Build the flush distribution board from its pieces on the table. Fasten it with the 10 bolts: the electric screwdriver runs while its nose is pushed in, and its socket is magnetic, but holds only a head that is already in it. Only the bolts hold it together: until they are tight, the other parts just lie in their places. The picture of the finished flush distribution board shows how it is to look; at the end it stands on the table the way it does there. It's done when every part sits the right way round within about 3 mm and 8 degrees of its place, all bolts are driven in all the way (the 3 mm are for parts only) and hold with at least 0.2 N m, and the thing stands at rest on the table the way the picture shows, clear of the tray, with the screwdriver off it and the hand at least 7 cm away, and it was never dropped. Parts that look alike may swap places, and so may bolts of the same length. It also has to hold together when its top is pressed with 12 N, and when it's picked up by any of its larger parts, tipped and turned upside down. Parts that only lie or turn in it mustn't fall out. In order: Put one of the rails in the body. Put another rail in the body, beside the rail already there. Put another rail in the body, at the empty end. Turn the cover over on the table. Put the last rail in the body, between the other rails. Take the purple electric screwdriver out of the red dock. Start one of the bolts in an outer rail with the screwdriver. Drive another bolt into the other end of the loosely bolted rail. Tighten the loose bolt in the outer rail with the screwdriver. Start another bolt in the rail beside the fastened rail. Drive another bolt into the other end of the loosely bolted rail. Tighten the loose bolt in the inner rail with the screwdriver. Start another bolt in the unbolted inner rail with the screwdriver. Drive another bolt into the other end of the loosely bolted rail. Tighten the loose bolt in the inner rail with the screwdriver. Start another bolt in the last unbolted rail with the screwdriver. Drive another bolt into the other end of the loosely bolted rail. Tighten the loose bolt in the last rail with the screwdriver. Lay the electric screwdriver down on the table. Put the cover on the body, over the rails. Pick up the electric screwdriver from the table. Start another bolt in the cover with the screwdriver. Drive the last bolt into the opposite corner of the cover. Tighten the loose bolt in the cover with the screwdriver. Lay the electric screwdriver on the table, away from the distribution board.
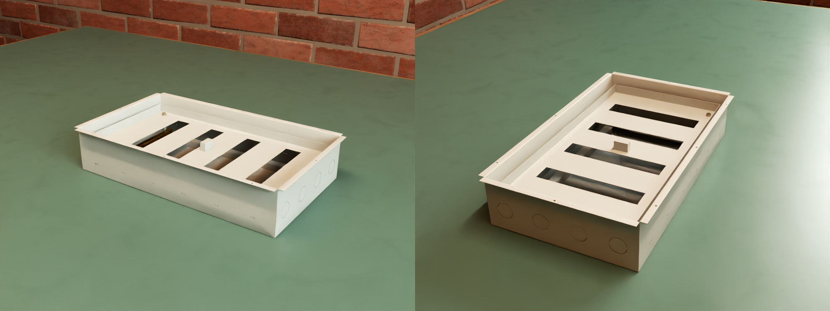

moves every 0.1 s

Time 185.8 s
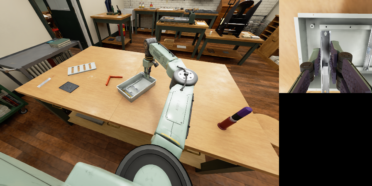C546 R519621416500600500429500430015e547568331 E517547

R500515500
R499522500500501501500
R499526500
R500527499
R500527499e502511499
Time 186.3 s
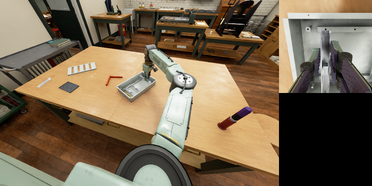C546 R519632416499600500428499430015e549574331 E517547

R500523500
R500518500
R500509500
hold
hold
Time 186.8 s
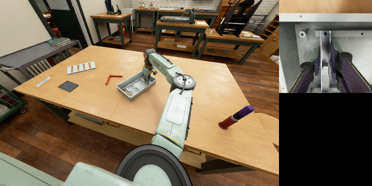C546 R519637416499600500428499430015e549575331 E517547

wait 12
R500501500
R499502500
R499502500
hold
R500501500
